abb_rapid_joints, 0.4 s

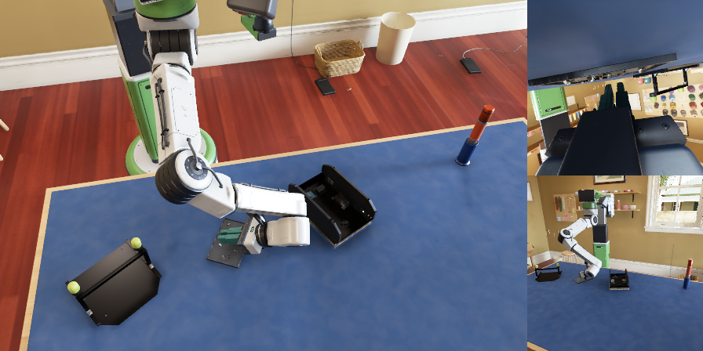R joints 22 78 -130 98 105 -105 33, 634 -26 796, -60 -65 -46, 73 -68 0, 9. Torso joints 440. Base. Camera 1274 -227 1819, -59 30 -75, 45 89 0
MoveAbsJ [22.5,77.8,-130.2,98.1,104.7,-105.3,32.7], vmax, fine, tool0;
g_MoveTo 8.8;
Set_torso [440.2];
Set_base [0.0,0.0,0.0];

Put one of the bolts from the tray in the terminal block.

MoveAbsJ [22.4,77.5,-130.3,97.9,104.5,-105.2,32.7], vmax, fine, tool0;
g_MoveTo 9.4;
Set_base [0.0,0.1,0.0];
